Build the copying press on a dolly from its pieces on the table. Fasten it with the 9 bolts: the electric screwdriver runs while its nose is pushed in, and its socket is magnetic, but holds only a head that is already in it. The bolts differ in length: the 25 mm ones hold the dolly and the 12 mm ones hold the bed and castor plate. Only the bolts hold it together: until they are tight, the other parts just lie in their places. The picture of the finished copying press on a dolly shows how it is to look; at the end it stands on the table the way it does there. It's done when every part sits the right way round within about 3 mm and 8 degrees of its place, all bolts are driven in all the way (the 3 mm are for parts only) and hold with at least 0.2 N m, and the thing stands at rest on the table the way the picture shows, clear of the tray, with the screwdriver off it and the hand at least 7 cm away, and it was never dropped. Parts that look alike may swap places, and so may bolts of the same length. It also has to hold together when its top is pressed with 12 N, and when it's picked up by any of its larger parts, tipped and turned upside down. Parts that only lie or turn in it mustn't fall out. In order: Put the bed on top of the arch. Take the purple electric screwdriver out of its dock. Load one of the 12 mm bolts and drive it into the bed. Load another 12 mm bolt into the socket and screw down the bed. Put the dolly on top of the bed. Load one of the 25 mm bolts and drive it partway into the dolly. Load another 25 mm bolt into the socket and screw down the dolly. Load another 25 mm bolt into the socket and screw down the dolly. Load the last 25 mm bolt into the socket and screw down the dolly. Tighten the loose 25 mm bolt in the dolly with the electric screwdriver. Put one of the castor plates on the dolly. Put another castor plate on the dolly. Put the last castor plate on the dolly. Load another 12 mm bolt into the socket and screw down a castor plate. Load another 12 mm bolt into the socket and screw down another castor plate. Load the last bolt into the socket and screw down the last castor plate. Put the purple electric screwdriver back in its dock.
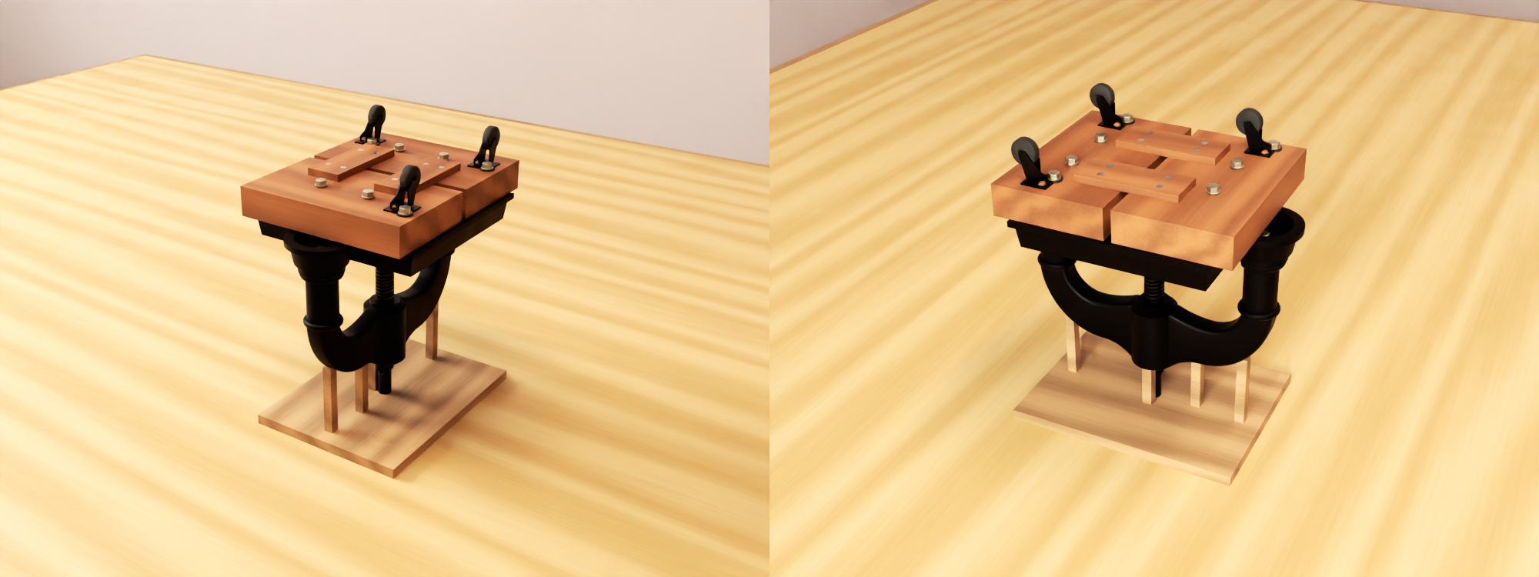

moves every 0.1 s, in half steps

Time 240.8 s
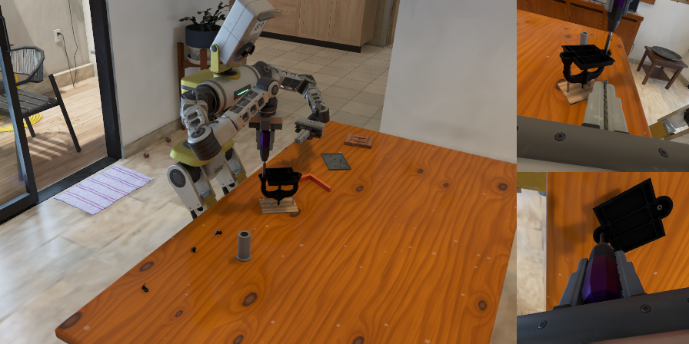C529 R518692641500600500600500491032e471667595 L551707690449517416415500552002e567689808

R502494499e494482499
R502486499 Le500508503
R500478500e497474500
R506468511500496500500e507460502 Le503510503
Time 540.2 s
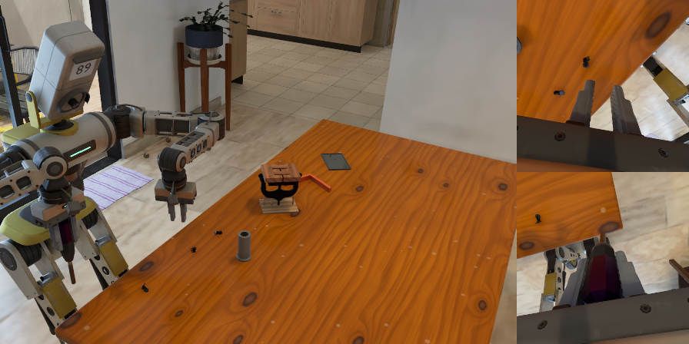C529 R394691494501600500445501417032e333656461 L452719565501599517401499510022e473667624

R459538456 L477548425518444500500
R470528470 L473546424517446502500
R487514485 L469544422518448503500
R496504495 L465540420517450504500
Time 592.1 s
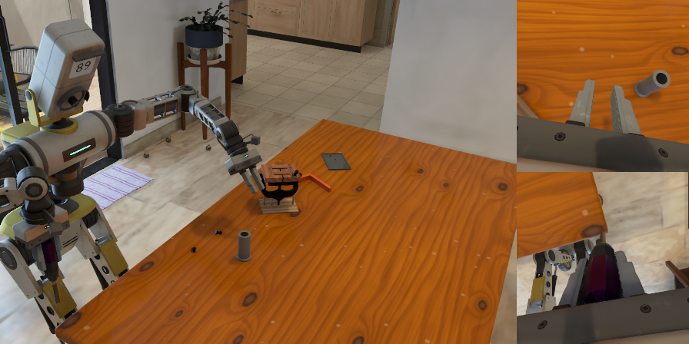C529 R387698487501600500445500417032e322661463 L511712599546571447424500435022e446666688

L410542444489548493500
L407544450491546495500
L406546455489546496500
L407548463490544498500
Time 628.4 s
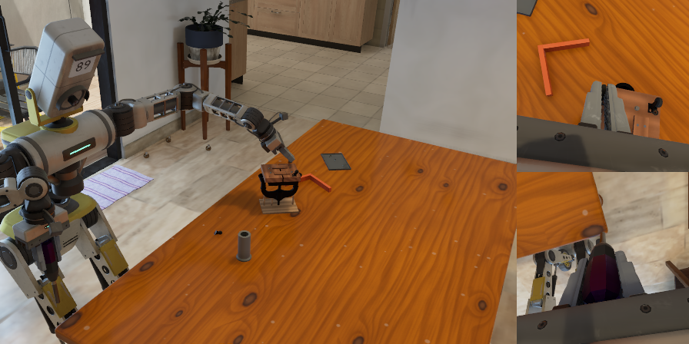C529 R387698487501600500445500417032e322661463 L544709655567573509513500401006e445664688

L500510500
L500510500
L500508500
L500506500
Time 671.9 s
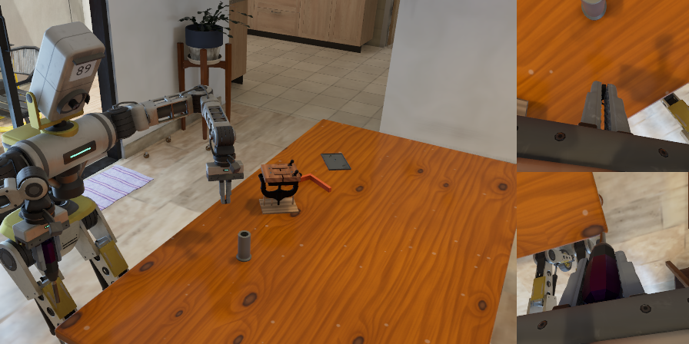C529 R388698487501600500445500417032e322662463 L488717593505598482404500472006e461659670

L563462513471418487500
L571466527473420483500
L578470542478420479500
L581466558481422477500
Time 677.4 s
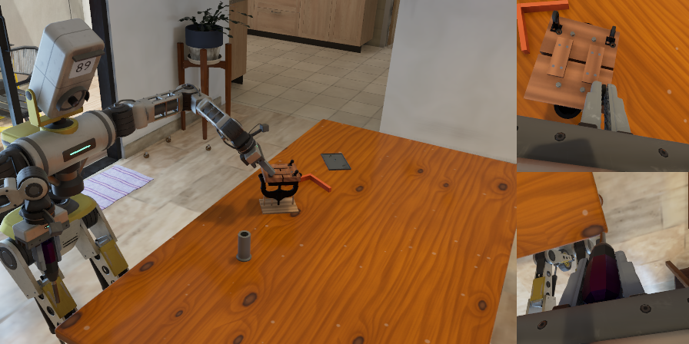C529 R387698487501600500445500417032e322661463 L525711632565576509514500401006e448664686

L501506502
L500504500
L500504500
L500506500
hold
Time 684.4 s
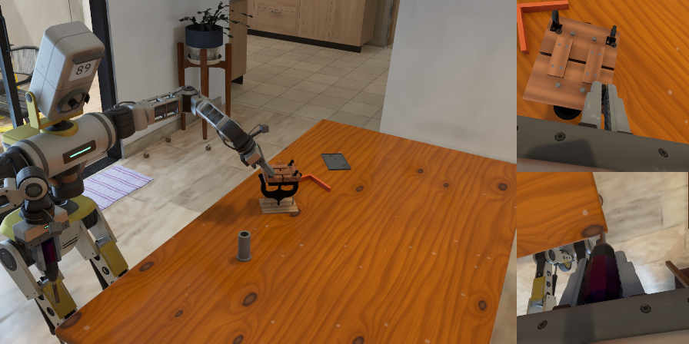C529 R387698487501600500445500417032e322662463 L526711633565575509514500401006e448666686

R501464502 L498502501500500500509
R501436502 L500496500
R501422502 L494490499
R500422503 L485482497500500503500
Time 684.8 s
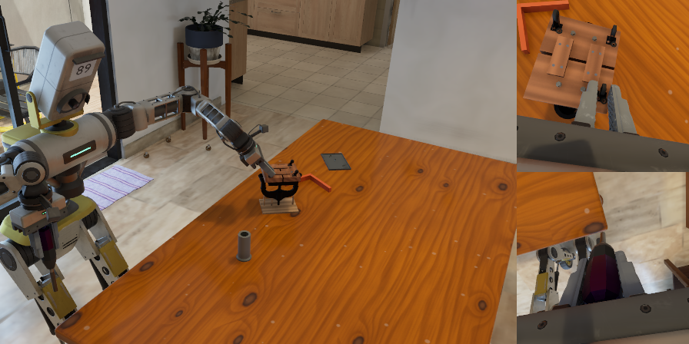C529 R388687487501600500445501417032e325659462 L525711632565575509514500401015e448666686

R501422504e523466499 L474470493498500510500
R500428503e512454505 L465462490497500518500
R498456501 L455462480495500538500
R498484501 L443464469493500558500
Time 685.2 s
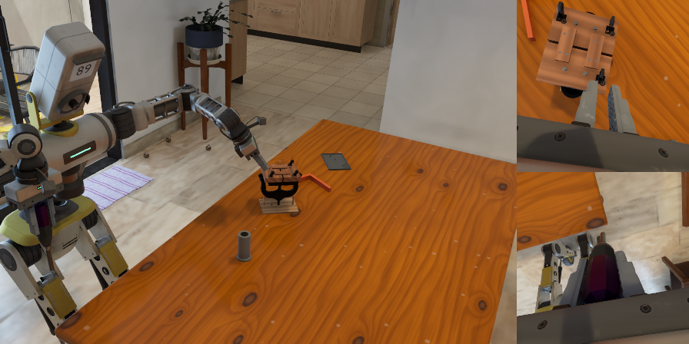C529 R387673488501600500445500417032e328651463 L518704630553584507514500401015e449664686

L433478462492500569500
L429492460490500570500
L441506469492500556500
L461510478493500539500
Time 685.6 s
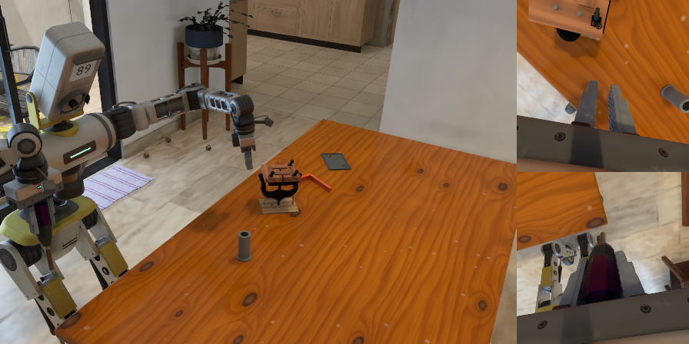C529 R387673488501600500445500417032e328651463 L504701622509600501513500401015e456661678

L480510491497500521500
L495504497
hold
hold
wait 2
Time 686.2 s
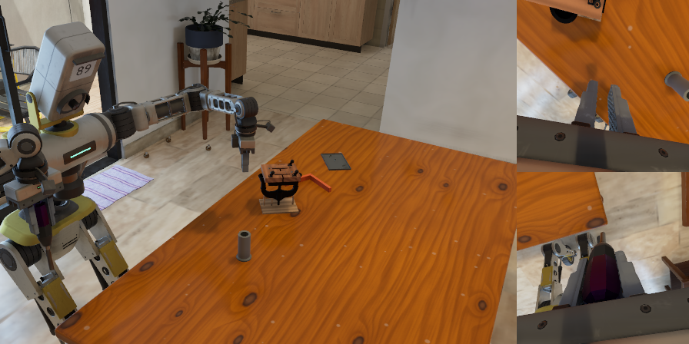C529 R387673488501600500445500417032e328651463 L501702621500600500513500401015e457661676

R503498500 L500500503 B500500503
R507498502500498500500 L498500510500498500500 B499500510
R514498504500496500500 L495500519500496500500 B498500518
R519498508500494500500 L493500529500494500500 B497500525
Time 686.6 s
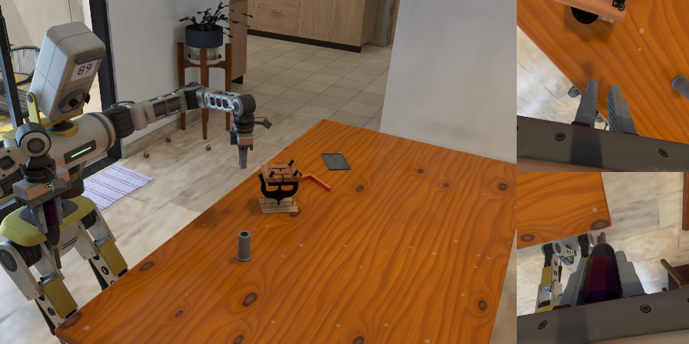C529 R393673490501600500450501414032e333651462 L499702629500600500519500402015e453661681

R520498509500494500500 L490500532500494500500 B497500532
R522498508500494500500 L490500532500492500500 B496500539
R522498511500494500500 L490500532500492500500 B496500546
R520498512500494500500 L489500530500494500500 B495500552
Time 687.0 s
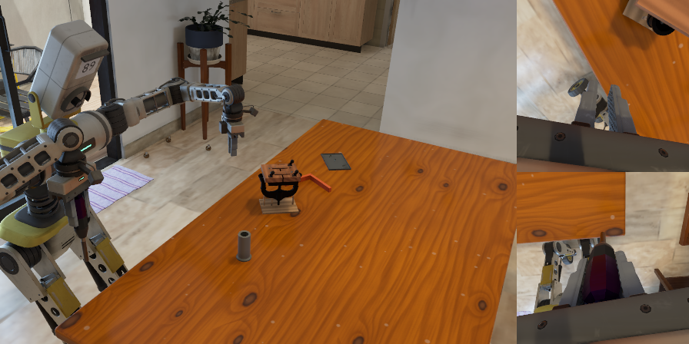C529 R408673498501600500465501406032e351649461 L488702654500600500536500407015e436663695

R519498510499494498500 L486500527500494500500 B494499558
R516498510499494498500 L486500524500494500500 B493499563
R515498511500494500500 L485498523500496500500 B493500568
R515498511 L487500521500496500500 B493500572
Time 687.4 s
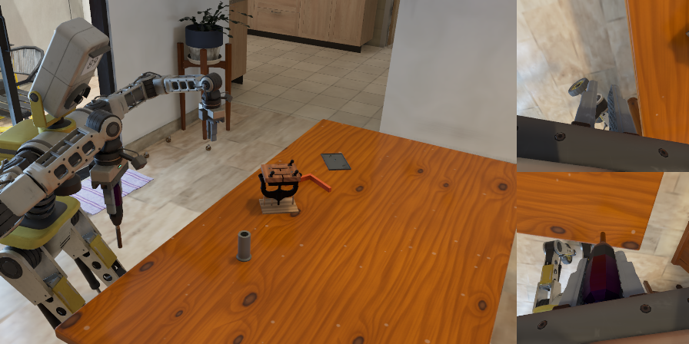C529 R425673513501600500488500401032e377648464 L467702683500600500557500418015e407664711

R513498513500496500500e509488505 L487502519500496500500 B493499576
R508498509 L486500514500496500500 B493499579
R506498508500496500500 L488498510 B492499581
R506498508 L489500509500498500500 B492500582
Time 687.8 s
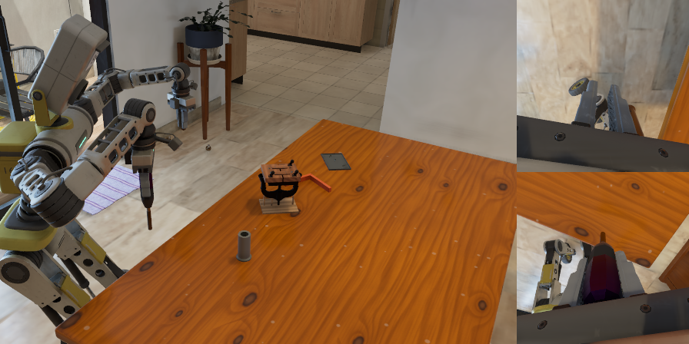C529 R440673535501600500515500401032e404646474 L435702710500600500576500435015e370664721

R504498507500498500500 L492500506500498500500 B492500584
R501498504 L494500505500498500500 B492499584
R501498502 B491499584
L499500498 B492499583
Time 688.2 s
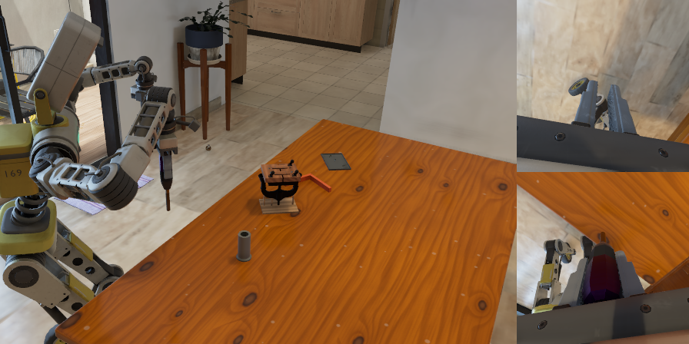C529 R448673559500600501540500408032e429646492 L397702727501600500591500458015e332664720

L502500499 B492500581
R497498497 L506500498 B492500578
R496498493502502499500 L509500498500502500500 B493500575
R498498488 L513500497 B493499571
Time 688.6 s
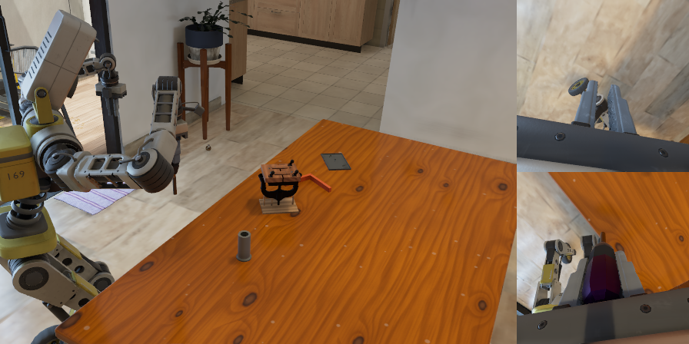C529 R449673581501600501560501420032e446646512 L362702733501600500598499479015e299664712

R501498489500502500500 L517500496500504500500 B493499567
R499498486500504500500 L517500496 B494500562
R499498486500504500500 L519500498500504500500 B495500557
R500498484500504500500 L523500499498504501500 B495500551
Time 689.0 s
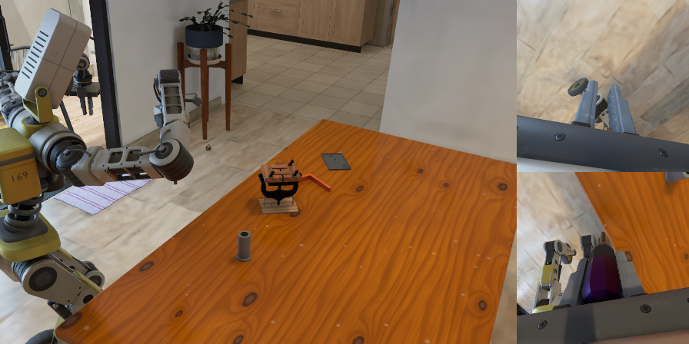C529 R447673595500600501572501430032e457647528 L338702732501600500600499495015e277664701

R502498480500506500500 L527500501498506501500 B495500545
R502498477500506500500 L527500501500506500500 B496500538
R502498477500506500500 L530500501501506502500 B497500531
R504498476500506500500 L533500502501506502500 B498500523
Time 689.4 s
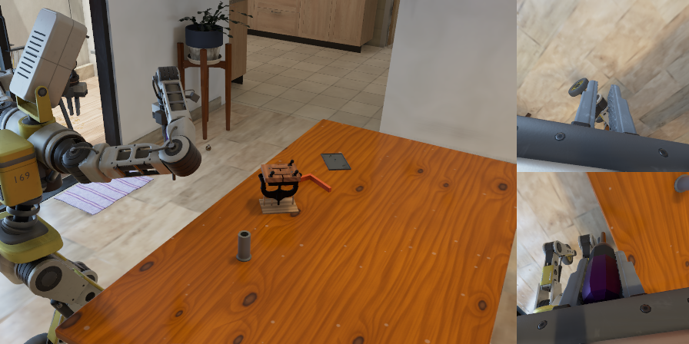C529 R445673601500600501576501435032e461649537 L328702730500600500600500501015e268663694

R504498476500506500500 L534500503500506500500 B499500516
R504498476500506500500 L535500502500506500500e524488514 B499500508
R502498477500508500500 L535500502500508500500 B501500502
R502498477500506500500 L530498501502506499500 B506500500
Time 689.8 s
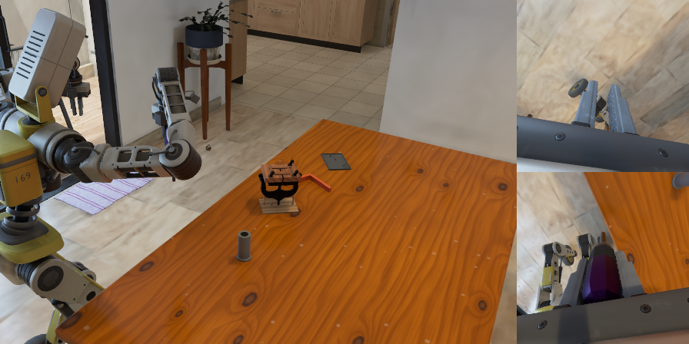C529 R445673598501600502574501432032e461650535 L332702731500600500600500498015e270661695

R501498486500504500500 L520500502 B513500500
R502498496 L510502502500502500500 B521500500
L504502502 B528500500
B534500501
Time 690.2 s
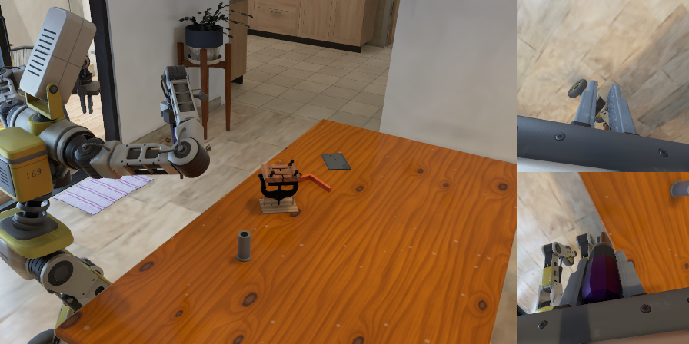C529 R452673604501600502573501432032e466651540 L340702738500600500600500497015e277660703

B540500501
R500500500 B546500500
B552500500
B556500500
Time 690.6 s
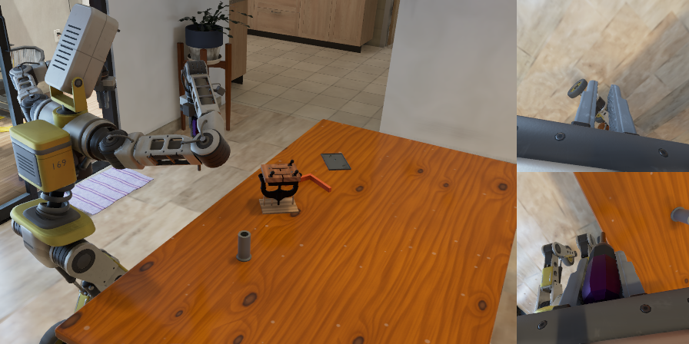C529 R465673620501600502573501432032e478651555 L354702754500600500600500497015e289660717

B560500500
B564500500
B567500501
B570500501
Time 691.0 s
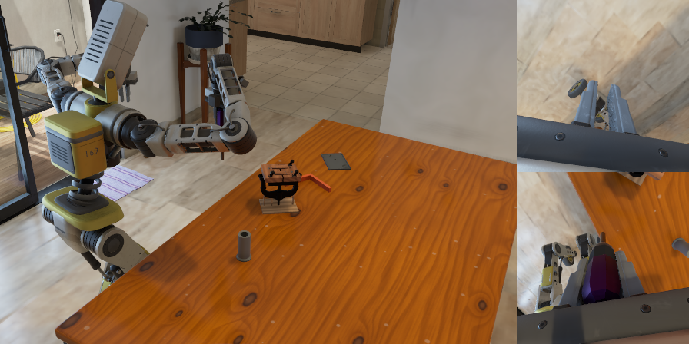C529 R484673641501600502573501432032e496651576 L372702775500600500600500497015e307660738

B571500501
B572500500
B573500500
B572500500
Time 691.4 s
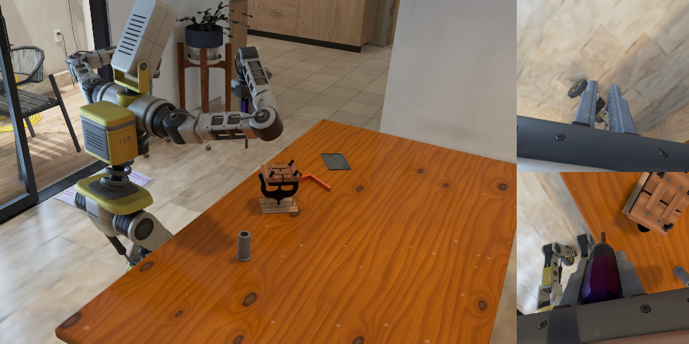C529 R504673665501600502573501432032e517651600 L392702800500600500600500497015e327660762

B571500501
B569500501
B567500500
B564500500
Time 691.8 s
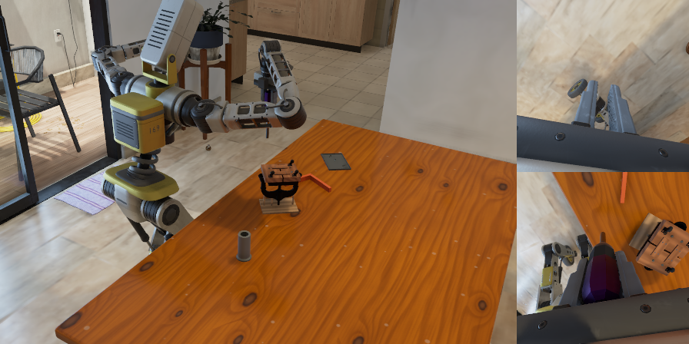C529 R523673688500600501573501432032e536651623 L411702822500600500600500497015e347660785

B560500500
B555500500
B550500500
B545500501
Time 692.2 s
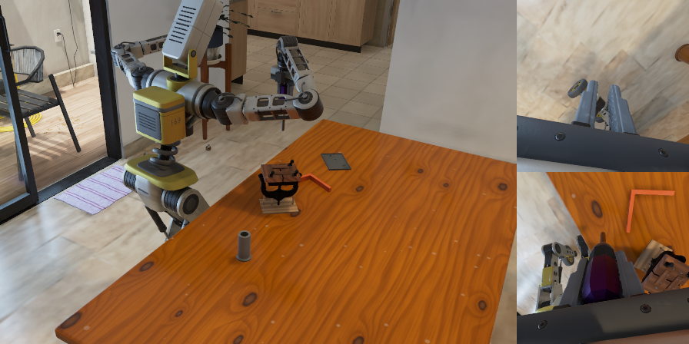C529 R539673706500600501573501432032e552651642 L426702840500600500600500497015e362660804

B540500501
B534500500
B527500500
B520500500
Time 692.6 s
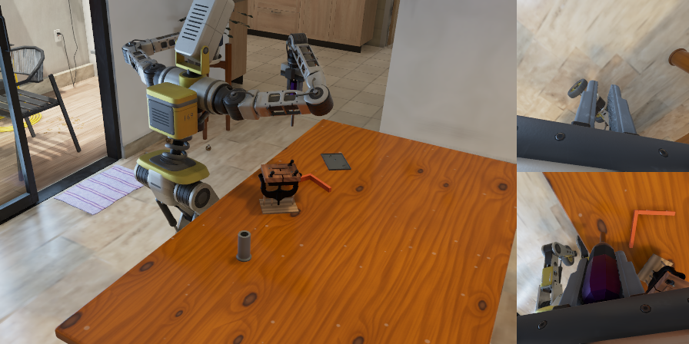C529 R547673717500600501573501432032e562651653 L435703851500600500600500498015e372660815

B513500500
hold
L500498500 B501500497
R499496493500502500500 L507498499500502500500 B500500491
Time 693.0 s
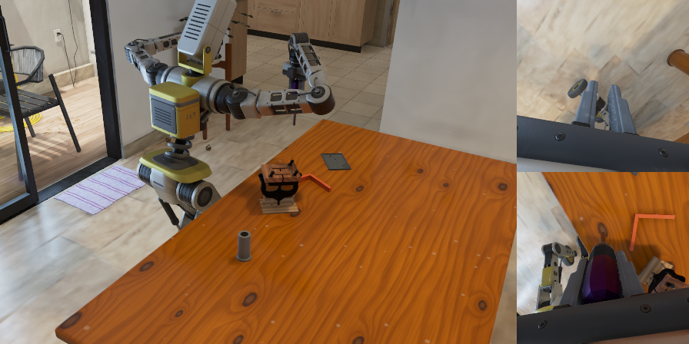C529 R549673718501600501573501432032e564651656 L437702852500600500600500497015e375660818

R501498486500504500500e493498485 L518500500500504500500 B502500483
R502498480500506500500 L528500500500506500500 B503500476
R501498476500506500500e488498473 L531500500500506500500 B504500469
R501498476500506500500 L534500500500506500500 B504500461
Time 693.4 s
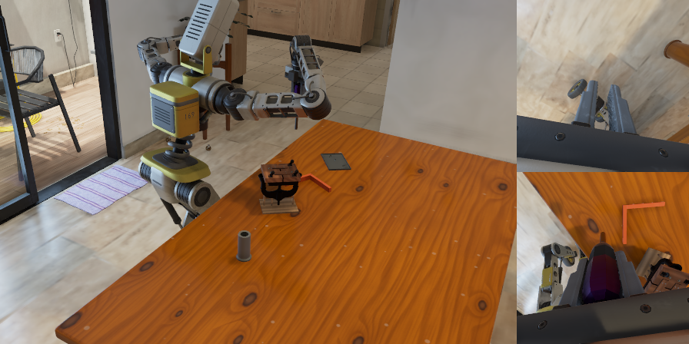C529 R550673706501600501564501423032e559651644 L455702853500600500599500485015e387660825

R499498477500506500500e484498474 L534500498500506500500 B505500454
R498498476500506500500 L533500496500506500500 B505499448
R498496478500506500500e484498477 L530500496500506500500 B506499443
R496498480498506501500 L528498493500506500500 B507500437
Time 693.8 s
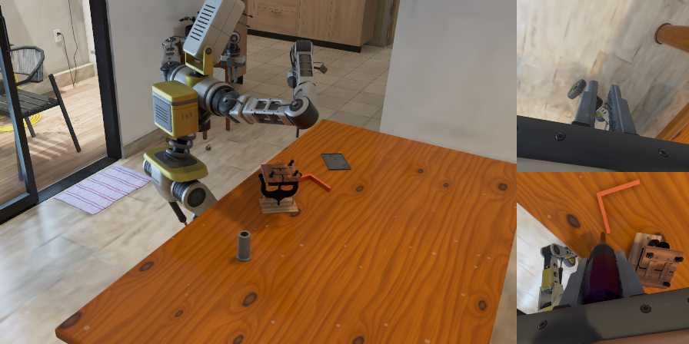C529 R549673686501600501547501412032e545651624 L488702849500600500593500465015e414659835

R494498484500506500500e485496481 L525500492500506500500 B507500432
R492512484497506505500 L522502495502506499500 B507500428
R493514488498502507500 L519500492502504499500 B508499424
R493508495 L518500490500504500500 B508499421
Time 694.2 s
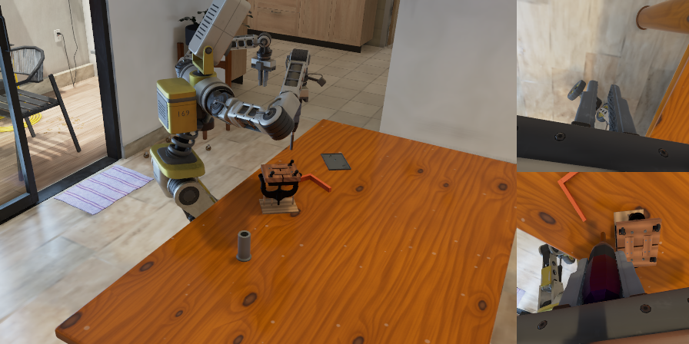C529 R542675663498600500523501403032e525652605 L525702837500600500581500442015e448658841

R494500499500498503500 L516500492 B508499419
R494500499 L509500492500502500500 B508500417
R496500501 L506500495 B509500416
L506500498500502500500 B509499416
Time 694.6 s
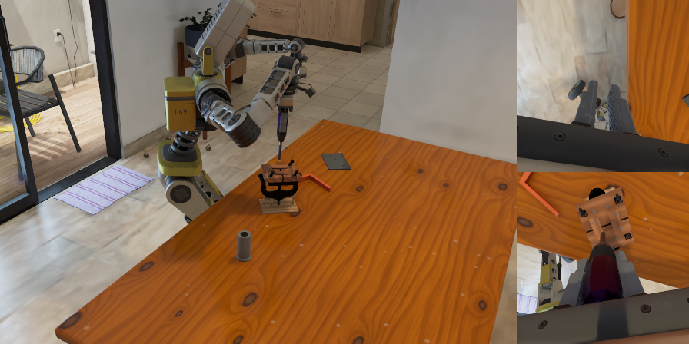C529 R530675643497600501499501400032e499653591 L559702813500600500563500422015e487658837

B508499417
L499498498 B508499418
L496500501 B508499419
R503498500 L497500505499498498500 B508500422
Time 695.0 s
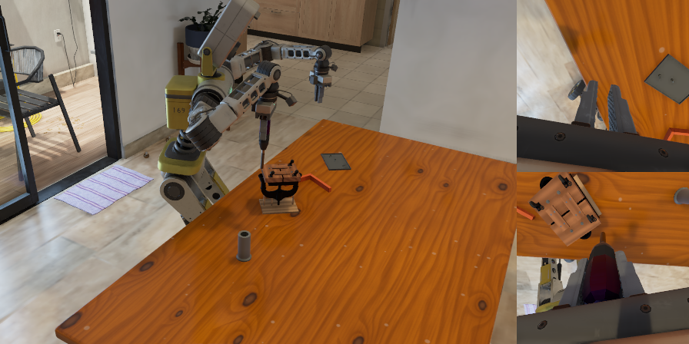C529 R514675627497600502474501403032e471653583 L584702785500600500541500409015e520658825

R503496497 L495500509 B508500425
R503494500 L493500514500498500500 B507500429
R504494499499500498500 L493500514500496500500 B507499433
R506494498496502498500 L493500516 B506499439
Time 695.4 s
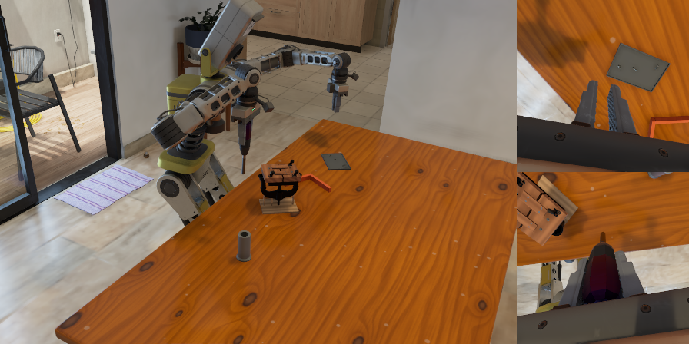C529 R499675616498600502455501411032e447652583 L598702759500600500524500403015e545658810

R512482498495500494500 L492500519500496500500 B506500444
R517484504498496494500 L492500525500496500500 B505500450
R519492508500494497500e519498498 L493500526500494500500 B504500456
R519500508500494500500 L493500526500494500500 B504500464
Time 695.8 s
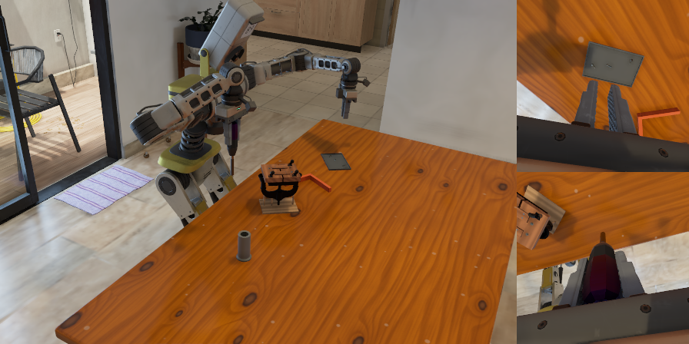C529 R490673611501600500444501417032e431651585 L604703743500600500513500401015e558659799

R521498506500494500500e528502493 L492498528500494500500 B503500471
R524496507500494500500 L493498532499494498500 B502500478
R521500506500494500500e528502493 L493500532499494498500 B501500485
R521498506499494498500 L493500532500494500500 B501500492
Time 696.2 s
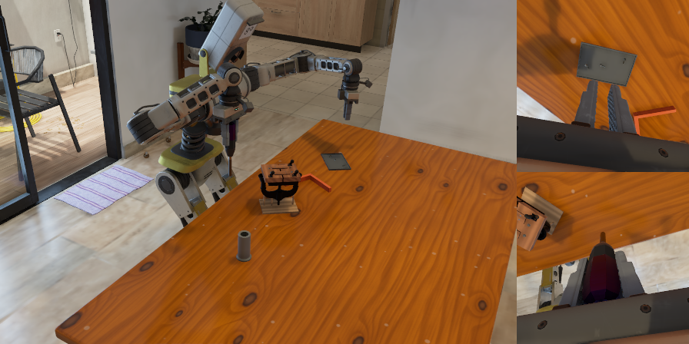C529 R489673610501600500443501418032e429651586 L605702741500600499512499401015e562660797

R524498507500494500500 L494500534500492500500
R521498506500494500500e525496495 L493500529500494500500
R514498504 L495500519500496500500
R507498502500498500500e515506496 L499500511
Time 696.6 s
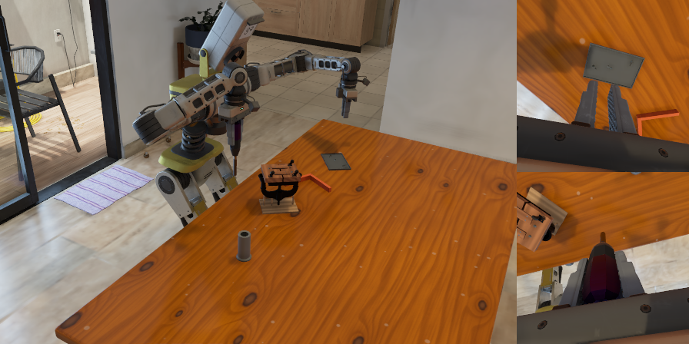C529 R493673611501600500446501416032e433650585 L604702746501600499516499401015e559661800

hold
hold
hold
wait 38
L500502500500500500497
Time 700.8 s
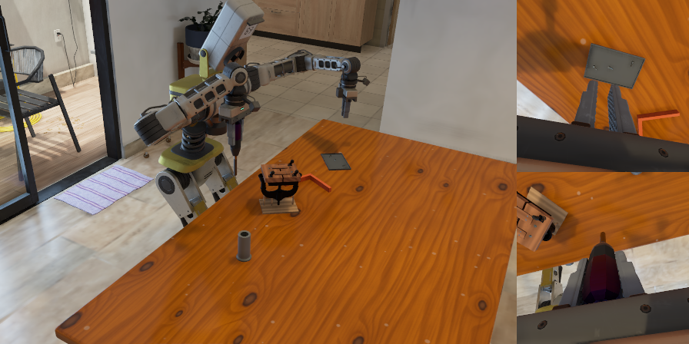C529 R493673611501600500446501416032e434651585 L604702746500600500516499401015e559661801

L499514493
L499530483
L499554467500502500500
L502576455500504500500
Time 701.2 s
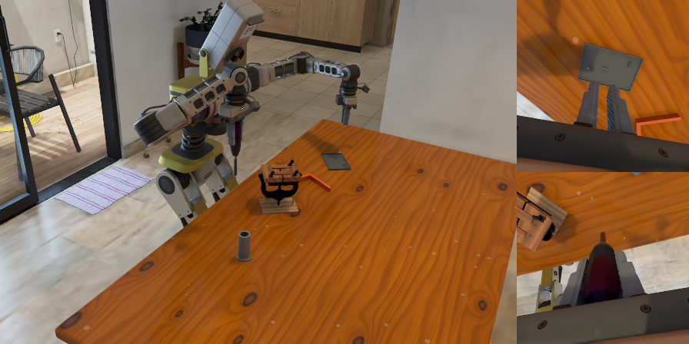C529 R493673611501600500446501416032e434651585 L604711741500600500515500401012e560662799

L501588448
L499590449500502500500
L498590447500502500500
L499588449500502500500
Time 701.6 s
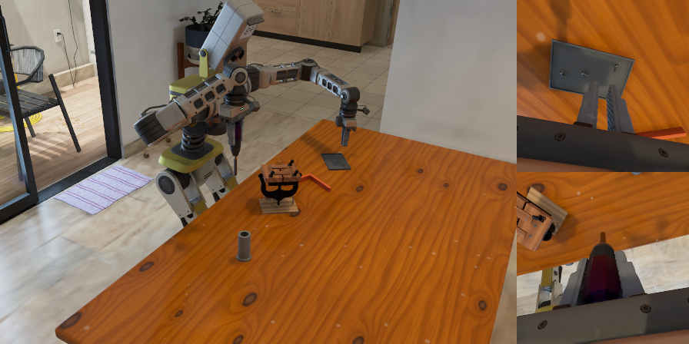C529 R493673611501600500446501416032e434651585 L604731729500600500513500401012e566667791

L498570460
L498546473499502498500e512510477
L499522486
L501506494
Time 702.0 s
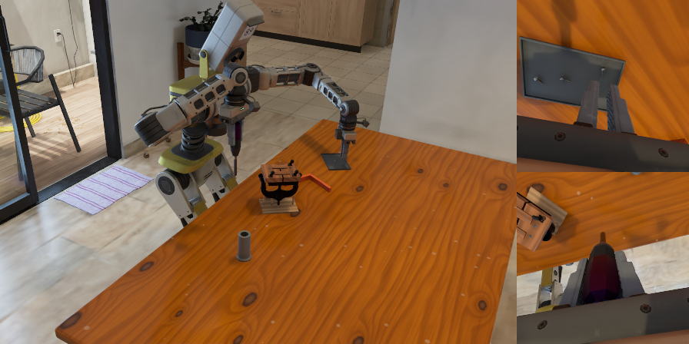C529 R493673611501600500446501416032e435651585 L604739724500600500512500401012e569670786

hold
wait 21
L498502501
L498512501
L500524503
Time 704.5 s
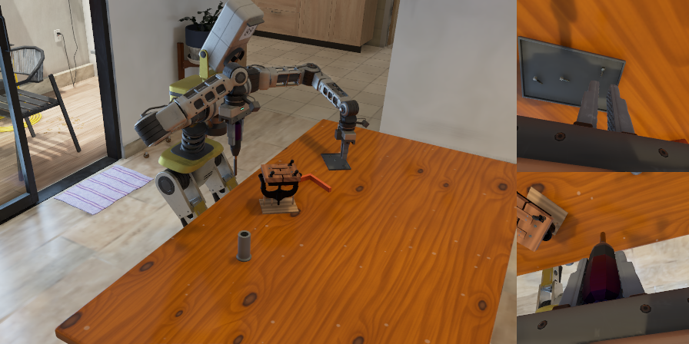C529 R493673611501600500446501416032e435651585 L604740724500600500512500401012e569670786

L500534503
L500540503
L500534503
L498524501
